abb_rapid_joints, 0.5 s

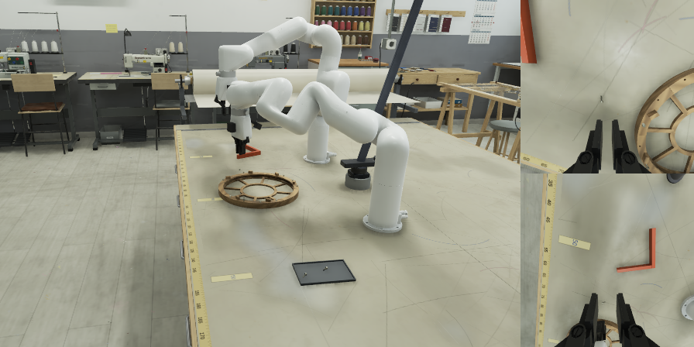R joints 27 -12 -39 126 -8 63 68, 469 -431 231, 0 0 -100, -97 -25 0, 24. L joints 27 63 57 61 -48 77 -79, 441 -234 107, -2 -2 -100, -43 90 -1, 12. Camera 728 1462 645, -20 -91 -35, -98 21 2
T_ROB_R: MoveAbsJ [27.0,-11.9,-38.5,126.4,-8.1,63.1,68.0], vmax, fine, tool0;
T_ROB_R: g_MoveTo 24.0;
T_ROB_L: MoveAbsJ [27.4,63.4,56.9,60.5,-48.3,77.3,-79.0], vmax, fine, tool0;
T_ROB_L: g_MoveTo 12.1;

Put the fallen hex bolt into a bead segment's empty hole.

T_ROB_L: MoveAbsJ [14.8,52.0,58.7,72.4,-41.9,76.9,-58.3], vmax, fine, tool0;
